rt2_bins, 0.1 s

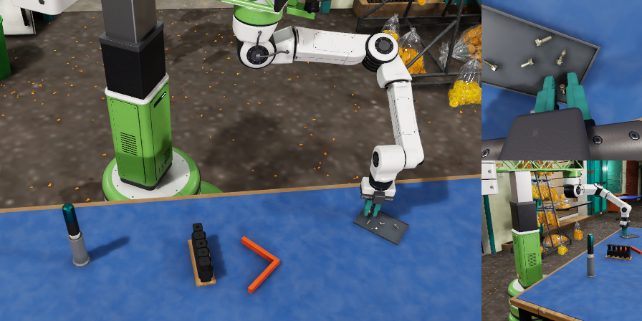R 787 -126 28, 0 0 -100, -96 -27 0, 16. Base. Camera 751 -1339 1275, -23 69 -68, 93 36 5

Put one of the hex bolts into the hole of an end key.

0 129 128 125 128 128 126 212 128 128 128
